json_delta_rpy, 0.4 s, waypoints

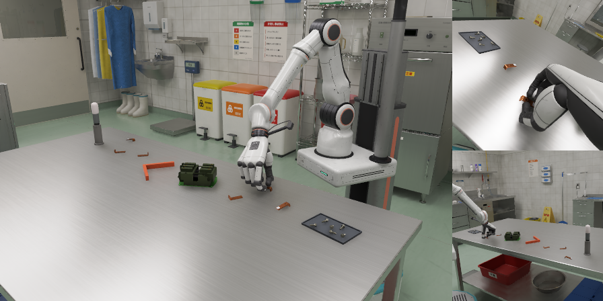R 497 176 4, -15 18 -97, 78 63 0, 7, tips 25 46 155, 25 87 157, 9 61 106, -14 57 94, -30 56 85. Base. Camera 1128 1302 598, -37 -87 -33, -92 39 -1

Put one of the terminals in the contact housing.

{"arm": {"position": {"x": -0.1, "y": 0.0, "z": -0.1}, "rotation": {"roll": 0.0, "pitch": -0.1, "yaw": -0.1}, "grip": 0.00, "thumb": {"thumb_x": 0.0, "thumb_y": 6.0, "thumb_z": 0.0}, "index": {"index_x": 0.0, "index_y": -5.0, "index_z": 0.0}, "middle": {"middle_x": -0.1, "middle_y": 0.2, "middle_z": 0.3}, "ring": {"ring_x": -0.1, "ring_y": 0.4, "ring_z": -0.1}, "little": {"little_x": 0.5, "little_y": 0.0, "little_z": 0.1}}}
